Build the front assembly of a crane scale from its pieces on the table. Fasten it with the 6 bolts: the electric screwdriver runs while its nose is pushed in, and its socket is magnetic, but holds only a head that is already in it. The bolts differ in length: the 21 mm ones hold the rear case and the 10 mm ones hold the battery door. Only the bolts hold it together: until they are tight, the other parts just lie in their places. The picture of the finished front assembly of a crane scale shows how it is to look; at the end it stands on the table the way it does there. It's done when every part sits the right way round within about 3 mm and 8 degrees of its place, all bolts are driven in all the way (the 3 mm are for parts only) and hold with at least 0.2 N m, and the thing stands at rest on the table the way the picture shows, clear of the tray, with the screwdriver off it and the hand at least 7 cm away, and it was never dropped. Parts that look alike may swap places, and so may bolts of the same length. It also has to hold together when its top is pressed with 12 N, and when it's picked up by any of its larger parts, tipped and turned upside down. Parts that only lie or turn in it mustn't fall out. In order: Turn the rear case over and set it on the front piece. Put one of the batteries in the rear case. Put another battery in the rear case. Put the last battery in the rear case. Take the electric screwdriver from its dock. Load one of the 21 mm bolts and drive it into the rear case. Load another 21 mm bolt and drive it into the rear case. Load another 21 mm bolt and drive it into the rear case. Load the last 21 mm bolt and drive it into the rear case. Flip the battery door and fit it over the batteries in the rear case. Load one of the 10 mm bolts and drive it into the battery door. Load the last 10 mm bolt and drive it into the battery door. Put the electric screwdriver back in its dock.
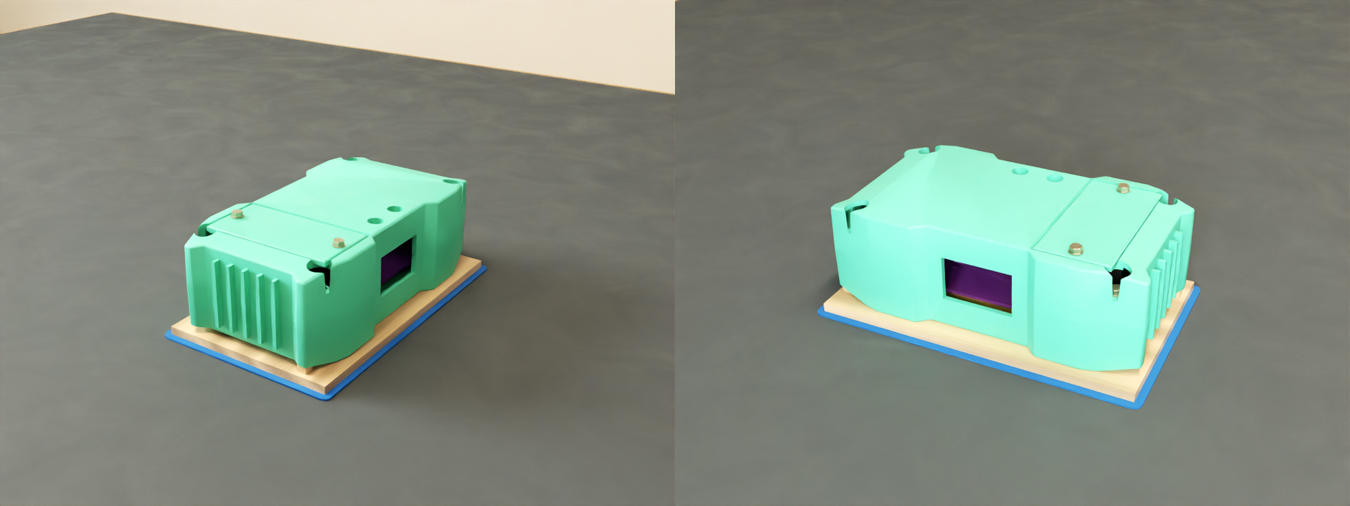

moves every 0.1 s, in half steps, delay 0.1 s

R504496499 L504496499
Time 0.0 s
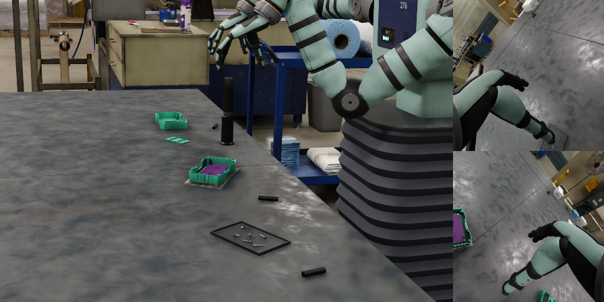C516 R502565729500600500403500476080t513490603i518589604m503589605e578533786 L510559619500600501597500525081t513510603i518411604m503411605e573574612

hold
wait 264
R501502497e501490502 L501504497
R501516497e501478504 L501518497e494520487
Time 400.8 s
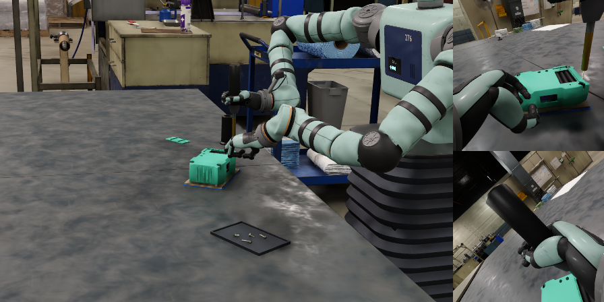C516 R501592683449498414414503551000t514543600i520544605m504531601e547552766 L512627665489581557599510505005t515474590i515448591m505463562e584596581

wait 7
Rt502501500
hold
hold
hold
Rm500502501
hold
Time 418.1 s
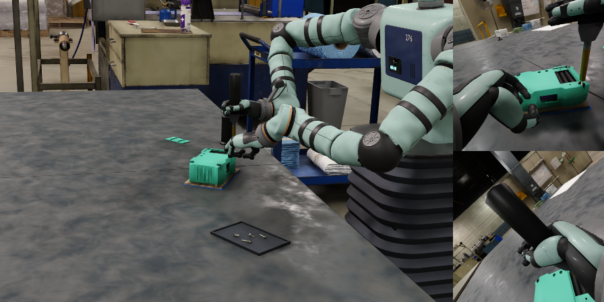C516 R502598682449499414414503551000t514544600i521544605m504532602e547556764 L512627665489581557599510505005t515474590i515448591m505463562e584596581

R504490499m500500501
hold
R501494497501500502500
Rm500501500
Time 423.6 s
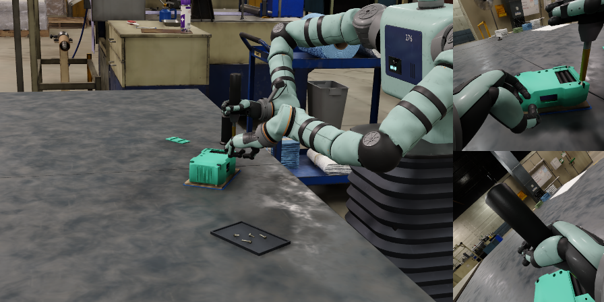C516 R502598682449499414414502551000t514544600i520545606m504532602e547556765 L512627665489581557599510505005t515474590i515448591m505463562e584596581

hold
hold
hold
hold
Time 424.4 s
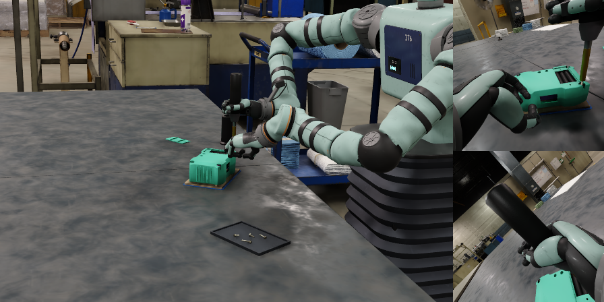C516 R502598682449498414414503551000t514544600i520544606m504532602e547557765 L512627665489581557599510505005t515474590i515448591m505463562e584596581

hold
hold
hold
R504496499
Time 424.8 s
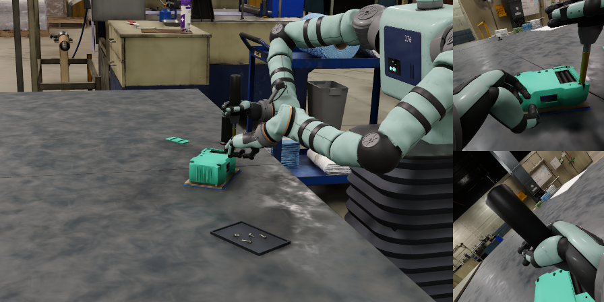C516 R502598682449498414414503551000t514544600i520544606m504532602e546557764 L512627665489581557599510505005t515474590i515448591m505463562e584596581

hold
hold
hold
hold
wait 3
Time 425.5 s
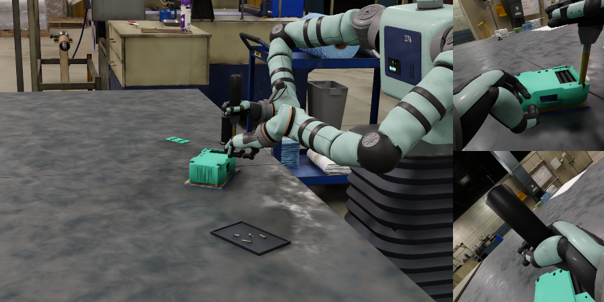C516 R502599682449498414414503551000t514544600i520544606m504532602e546557764 L512627665489581557599510505005t515474590i515448591m505463562e584596581

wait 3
Rt503503498
hold
Rt503503499
hold
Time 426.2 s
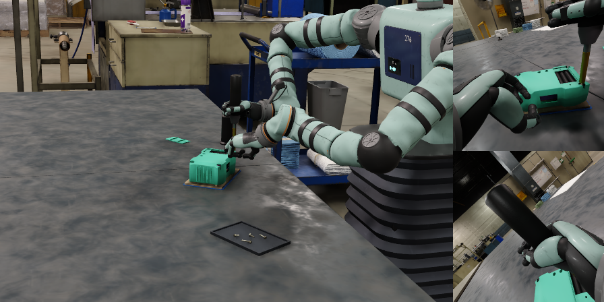C516 R502599682449498414414503551000t514544600i520544606m504532602e546557764 L512627665489581557599510505005t515474590i515448591m505463562e584596581

hold
hold
hold
hold
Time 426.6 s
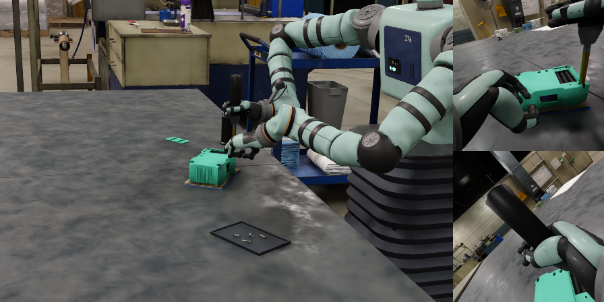C516 R502599682449498414414503551000t513544600i520544606m504532602e546557764 L512627665489581557599510505005t515474590i515448591m505463562e584596581

hold
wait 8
R502500499t505513492i497489495m499496497
R502506499t506524483i495482491m498490493
R502508499t507526479i494481489m498489491
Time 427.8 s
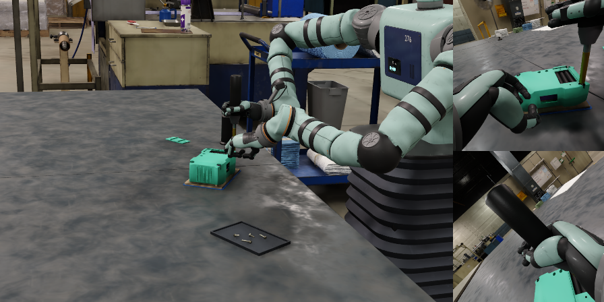C516 R502599682449498414414503551000t514544600i520544605m504531601e546557764 L512627665489581557599510505005t515474590i515448591m505463562e584596581

R502506499t507524481m498491493
R504504499t506522483m499494496
R504502499i495485492m499497498
R502502499
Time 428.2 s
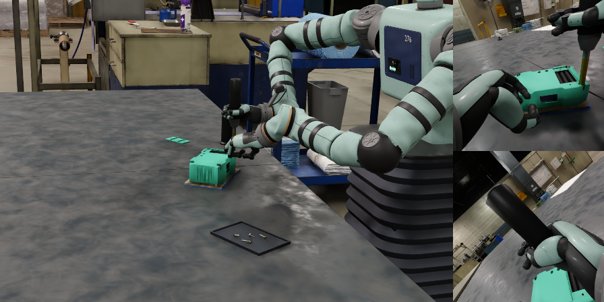C516 R502601682449498414414502551000t514549597i520540603m503526598e546559763 L512627665489581557599510505005t515474590i515448591m505463562e584596581

R502504499m499496497
Rt506520485i495484491
R502502499
hold
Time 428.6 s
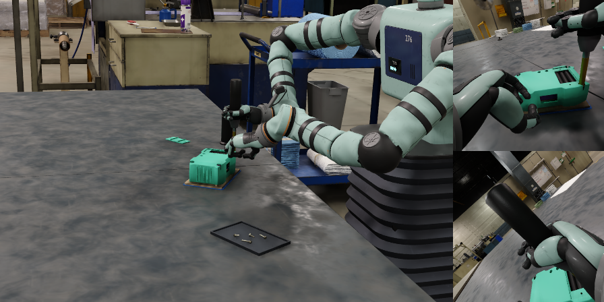C516 R502602682449499414414502551000t514549597i520541604m503527598e546559763 L512627665489581557599510505005t515474590i515448591m505463562e584596581

hold
R502502499
Rm499497498
hold
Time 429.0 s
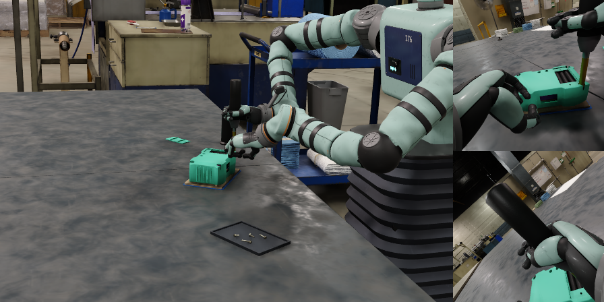C516 R502602682449499414414502551000t513549597i519541604m503527598e546559763 L512627665489581557599510505005t515474590i515448591m505463562e584596581

hold
hold
Rt506519485
Ri495483491
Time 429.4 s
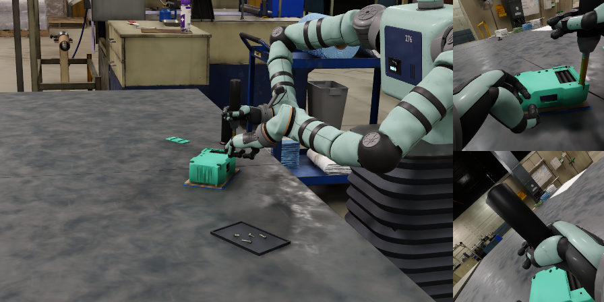C516 R502602682449499414414502551000t513549597i519541604m503527598e546559763 L512627665489581557599510505005t515474590i515448591m505463562e584596581

hold
R504502499
Ri495483490
hold
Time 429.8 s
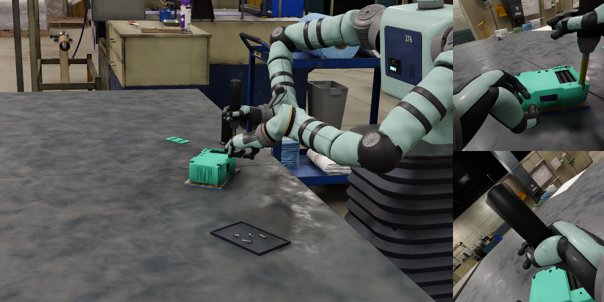C516 R502602682449499414414502551000t514549597i520541604m503527598e546559763 L512627665489581557599510505005t515474590i515448591m505463562e584596581

R503500501
hold
hold
Rt505519486
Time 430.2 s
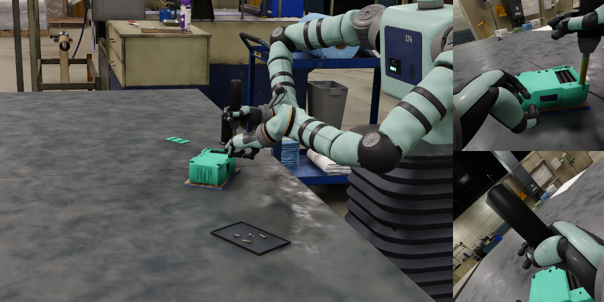C516 R502602682449499414414502551000t513549597i519540603m503527598e546559763 L512627665489581557599510505005t515474590i515448591m505463562e584596581

hold
hold
hold
R502502499
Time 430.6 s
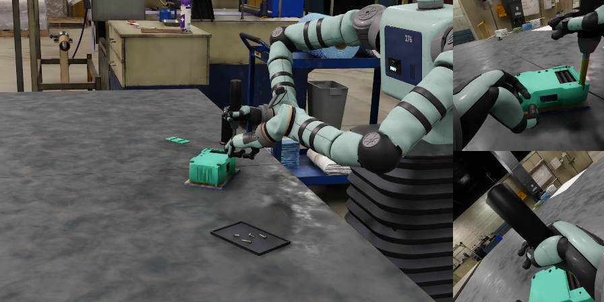C516 R502602682449499414414502551000t513549597i519540603m503527598e546559763 L512627665489581557599510505005t515474590i515448591m505463562e584596581

hold
hold
hold
Rm500498499
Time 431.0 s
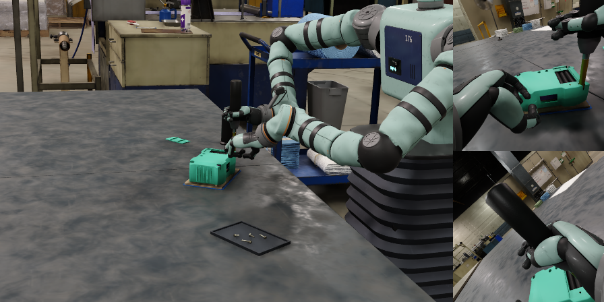C516 R502602682449499414414502551000t513549597i519540603m503527598e546559763 L512627665489581557599510505005t515474590i515448591m505463562e584596581

R503502501
hold
R502502499m499497498
Rm499497497
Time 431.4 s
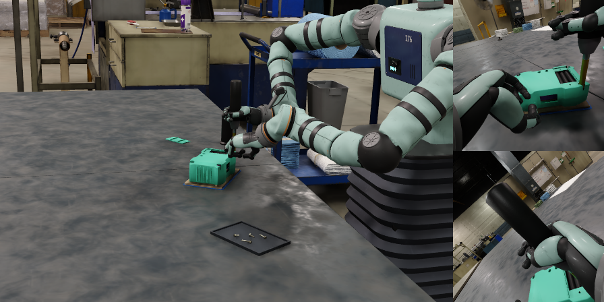C516 R502603682449499414414502551000t513549597i519540603m504527599e546559763 L512627665489581557599510505005t515474590i515448591m505463562e584596581

hold
Rm499497498
Rm500498499
R504502499i495483490
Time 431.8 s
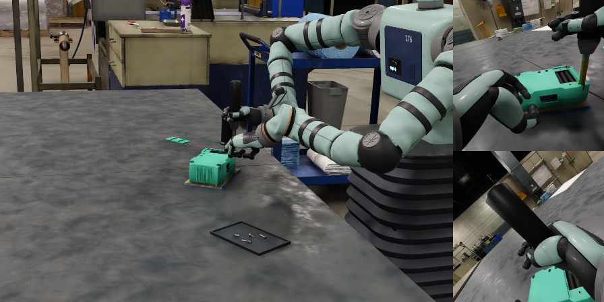C516 R502603682449499414414502551000t513549597i519540603m503527598e546559763 L512627665489581557599510505005t515474590i515448591m505463562e584596581

hold
R502502499
R502502499
hold
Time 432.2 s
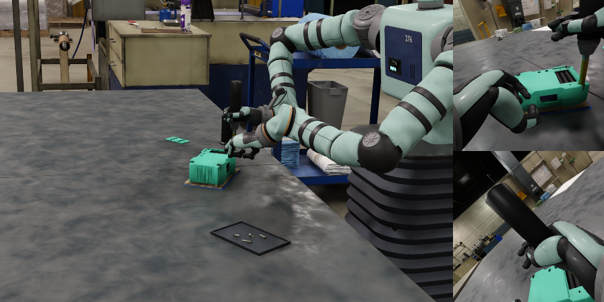C516 R502603682449499414414502551000t513550597i519540603m504527598e546560763 L512627665489581557599510505005t515474590i515448591m505463562e584596581

hold
R502502499
hold
R503502501
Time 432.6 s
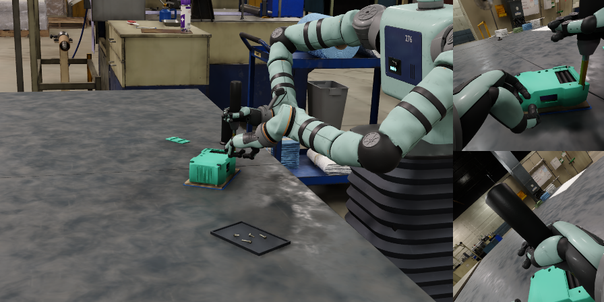C516 R502603682449499414414502551000t513550597i519540603m504527598e546560763 L512627665489581557599510505005t515474590i515448591m505463562e584596581

hold
Rt505518487
R502502499
hold
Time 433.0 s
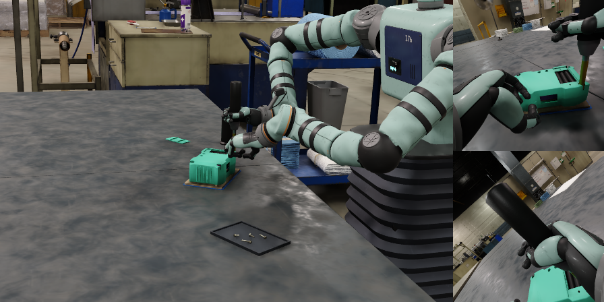C516 R502603682449499414414502551000t513550597i519540603m504527598e546560763 L512627665489581557599510505005t515474590i515448591m505463562e584596581

hold
hold
hold
hold
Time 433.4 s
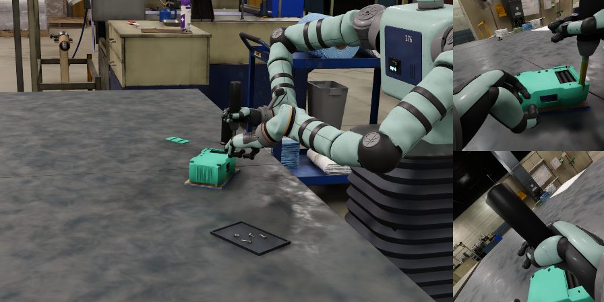C516 R502603682449499414414502551000t513549597i519540603m504527598e546560763 L512627665489581557599510505005t515474590i515448591m505463562e584596581

hold
Rt504518487
hold
hold
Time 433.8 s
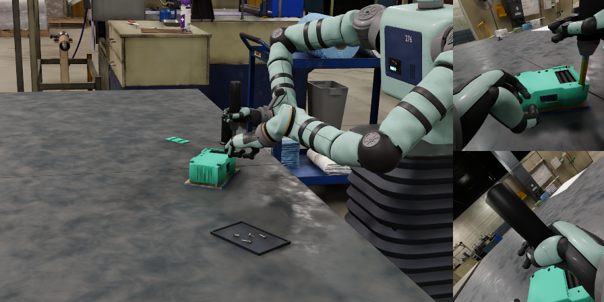C516 R502603682449499414414502551000t513549597i519540603m504527598e546560763 L512627665489581557599510505005t515474590i515448591m505463562e584596581

hold
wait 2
R502502499
hold
hold
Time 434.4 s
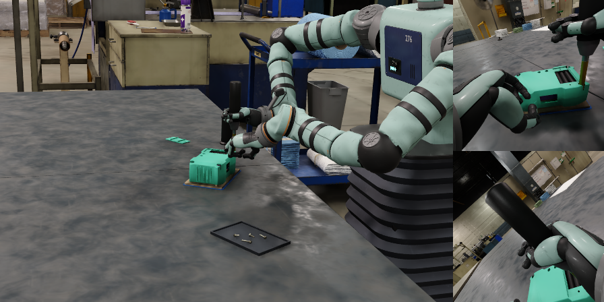C516 R502604682449499414414502551000t513550597i519540603m504527598e546560763 L512627665489581557599510505005t515474590i515448591m505463562e584596581

Rt504517488
hold
hold
hold
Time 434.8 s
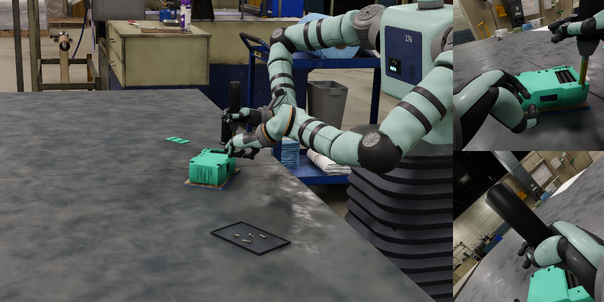C516 R502604682449499414414502551000t513550597i519540603m504527598e546560763 L512627665489581557599510505005t515474590i515448591m505463562e584596581

hold
hold
Rm499498499
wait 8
R504498499
R502494499i495482489
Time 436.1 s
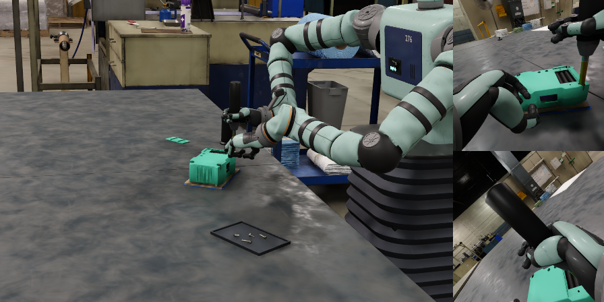C516 R502604682449499414414502551000t513549597i519540603m503527599e546560763 L512627665489581557599510505005t515474590i515448591m505463562e584596581

R502486499
R504476499
R503466497i495483490
R503464497
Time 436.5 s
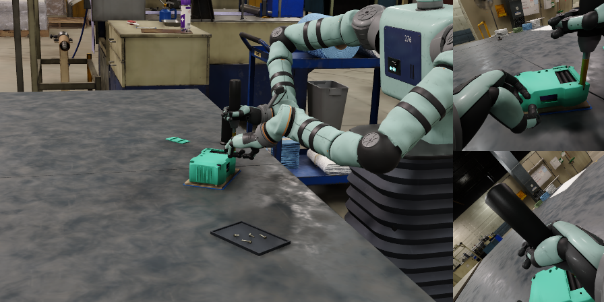C516 R502601682449499414414503551000t513549597i519539603m503527599e546559764 L512627666489581557599510505005t515474590i515448591m505463562e584596581

R502470499
R502482499
Rt503517489
hold
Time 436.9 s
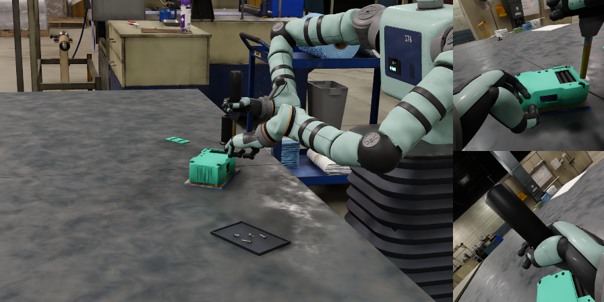C516 R502596682449498414414503551000t513549597i519539603m503527599e547555765 L512627665489581557599510505005t515474590i515448591m505463562e584596581

R503498497
Rt503517488
hold
hold
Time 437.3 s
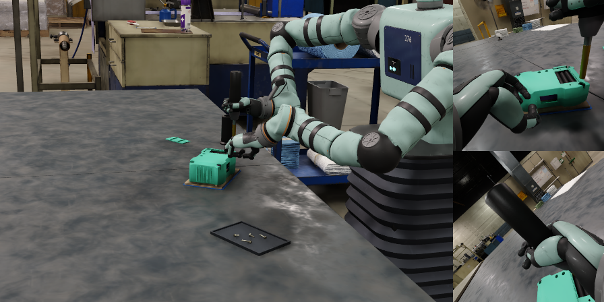C516 R502596682449498414414503551000t513549597i519539603m503527599e547556765 L512627665489581557599510505005t515474590i515448591m505463562e584596581

hold
hold
Rt503516489
hold
hold
hold
hold
hold
hold
hold
hold
hold
hold
hold
hold
hold
hold
hold
hold
Rt502516490
hold
hold
Rt502516489
hold
hold
hold
hold
hold
hold
hold
hold
Rt502515490
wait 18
Rt501515491
hold
hold
Rt501516490
Rm500499499
hold
Rt501515490
hold
hold
hold
hold
hold
hold
hold
Rt501514491
hold
hold
hold
hold
hold
hold
hold
hold
hold
hold
hold
hold
hold
hold
hold
hold
Ri495483489
hold
Ri495483490
hold
hold
hold
hold
hold
hold
hold
hold
hold
hold
hold
hold
hold
hold
hold
hold
hold
Ri495484490
hold
hold
Ri495485491
hold
hold
hold
hold
hold
hold
hold
hold
hold
Rm500498499
Rt500514491
hold
hold
hold
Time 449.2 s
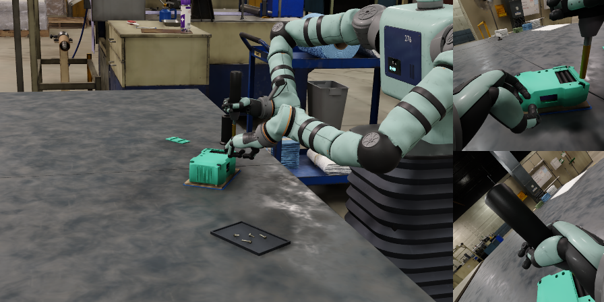C516 R502596682449498414414503551000t513550597i519538602m503526598e547556765 L512627665489581557599510505005t515474590i515448591m505463562e584596581

hold
Ri495486492
hold
Rm499498498
hold
hold
Rt500514492m500499500
hold
Rm500498499
hold
Rm499498498
hold
hold
Rm500499500
Rt500514491
hold
Rm499498498
hold
hold
hold
Rm500499500
hold
hold
Rm500498499
Rm499498498
hold
hold
hold
Rm500499500
hold
hold
Rm500498499
Rm500498498
Rt500513492
Rm499498498
Rm499498499
hold
Rm500499499
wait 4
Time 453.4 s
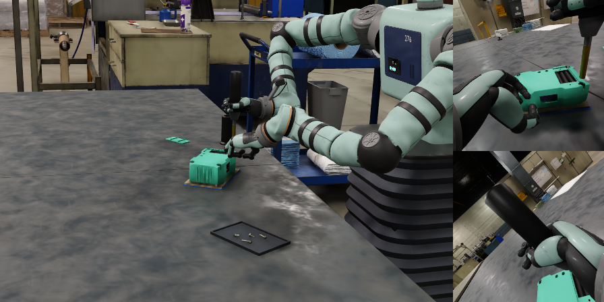C516 R502596682449498414414503551000t513550596i519538602m503526599e547556765 L512627665489581557599510505005t515474590i515448591m505463562e584596581

hold
hold
Rm500499500
hold
hold
Rm499498499
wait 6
L505490490
L508480474498498501500
L512476452493494498500
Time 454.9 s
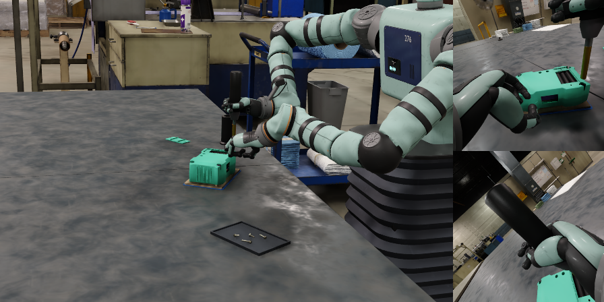C516 R502596682449498414414503551000t513550597i519538602m503526599e547556765 L512626664489581557599510505005t515474590i515448591m505463562e584596580

L513474430489490497500
L514484413487486498500e521484447
L517500404486486496500
L520510401485486494500
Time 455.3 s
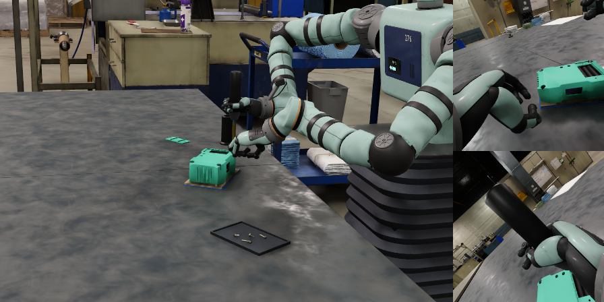C516 R502596682449498414414503551000t513550597i519538602m503526599e547556765 L514622648485586549599510513005t515474590i515448591m505463562e587594571

L519516399485486494500
L518518400485486494500e535486446
L517520398485484494500
L515518398485484494500
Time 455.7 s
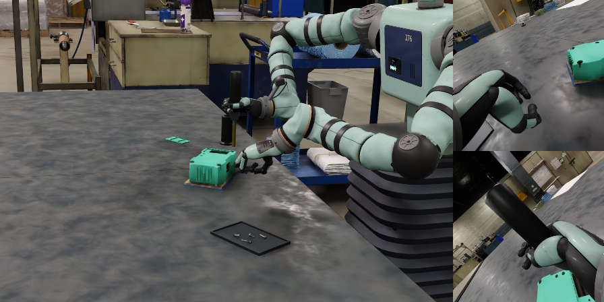C516 R502596682449498414414503551000t513550597i519538602m503526599e547556765 L518626625484591538597507522005t515474590i515448591m505463562e596592559

L516518400485486494500e531478458
L514516403485486494500
L514518403485486494500
Rm500498498 L516518400485486492500
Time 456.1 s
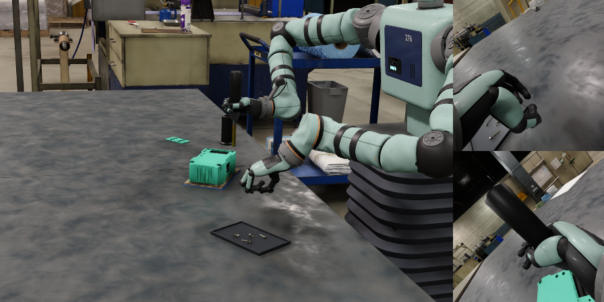C516 R502596682449498414414503551000t513550597i519538602m503526599e547556765 L521631603485595526594506532005t515474590i515448591m505463562e604587549

L518518400485486492500e527472468
L516518402487486492500
L514522407489486493500
Rm499499499 L512522427490490495500
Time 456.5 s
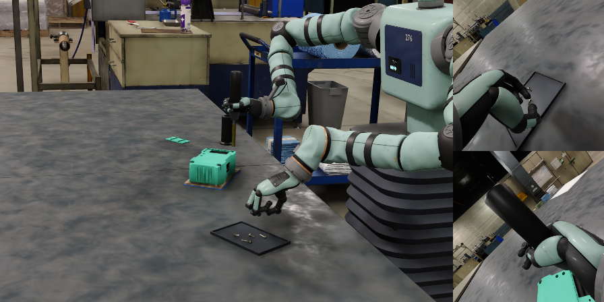C516 R502596682449498414414503551000t513550596i519538602m503526598e547556765 L524636581489598515591504542005t515474590i515448591m505463562e610582542

L509516451492494496500
L505508475495496497500
Rm500499500
L502498499
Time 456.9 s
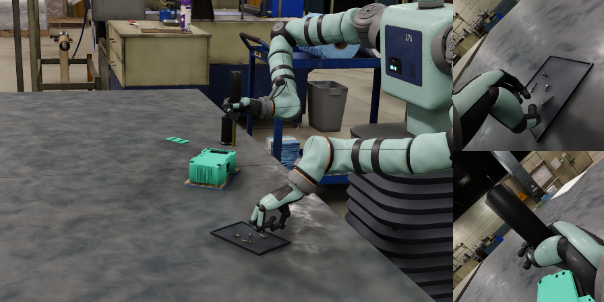C516 R502596682449498414414503551000t513550596i519538602m503526598e547556765 L526640571491599510589504545005t515474590i515448591m505463562e613581540

hold
hold
L503496501
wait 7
Rm500498498
hold
L500500506503500495500
Rt500512493i495485491m499499500 L495506516508502485500
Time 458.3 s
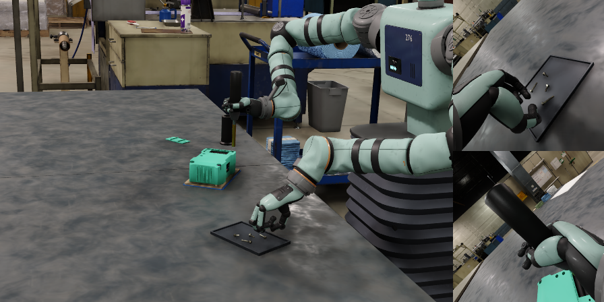C516 R502596682449498414414503551000t513550596i519538602m503526598e547556765 L526640571491599510589504545005t515474590i515448591m505463562e613581540

L494514521509504482500
L495520518508504485500
L497520511
L502514506501500497500
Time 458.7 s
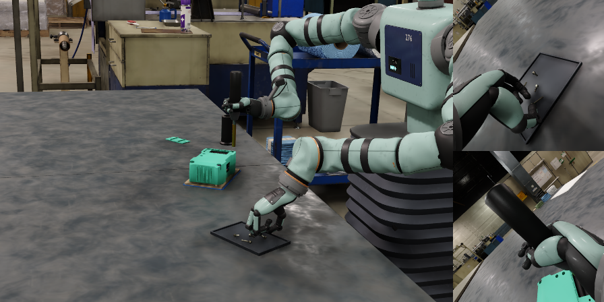C516 R502596682449498414414503551000t513550597i519538602m503526598e547556765 L525643575502599516590491543005t515474590i515448591m505463562e608581542

L504506501
L504502501i499499501
hold
Li499499502
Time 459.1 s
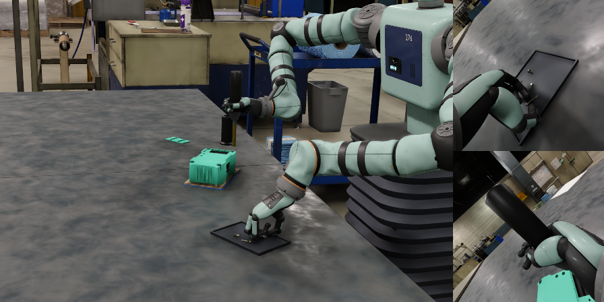C516 R502596682449498414414503551000t513550597i519538602m503526598e547556765 L525645576503599516590490543005t515474590i515449590m505463562e608582543

Li499498502
hold
Li499498502
hold
Lt500499500i500499502
Lt500497499i500501500
Lt500495498i500504499m500500497
Lt501493497i501506498
Lm500500497
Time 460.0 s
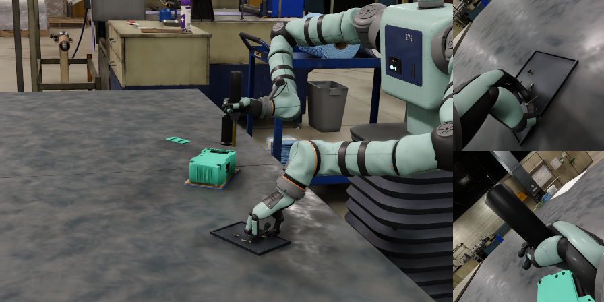C516 R502596682449498414414503551000t513550597i519538602m503526598e547556764 L524645576503599516590490543002t515471590i515450590m505463561e608582543

L503500501t500496499i500503499m500500497
Lt500499501i500501501
Lt500498500i500502500m500500497
hold
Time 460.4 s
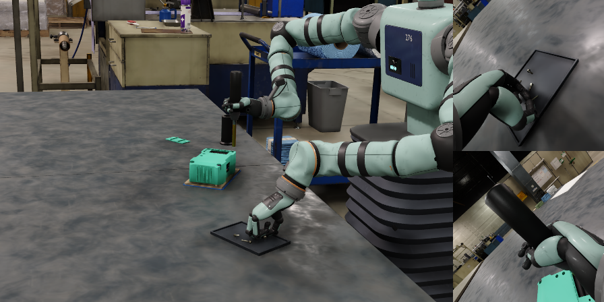C516 R502596682449498414414503551000t513550597i519538602m503526598e547556765 L524645576503599516590490543000t515466588i516454589m505463557e608582543

Li500502500m500500498
Lm500499498
Rt499513492 Lt500497499i500503499
hold
hold
